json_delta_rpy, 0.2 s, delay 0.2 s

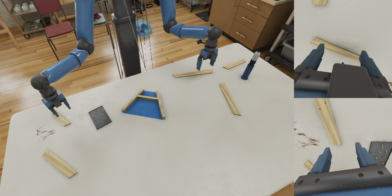R 391 -562 104, 0 1 -100, -37 93 1, 62. L 442 351 128, 0 -1 -100, 0 -100 1, 94. Base. Camera 1095 -294 832, -61 21 -76, 39 92 -6

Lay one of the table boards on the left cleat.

{"right": {"position": {"x": -11.8, "y": -17.7, "z": -7.4}, "rotation": {"roll": 0.4, "pitch": -0.1, "yaw": 1.8}}, "left": {"position": {"x": -2.2, "y": 5.5, "z": -1.9}}}
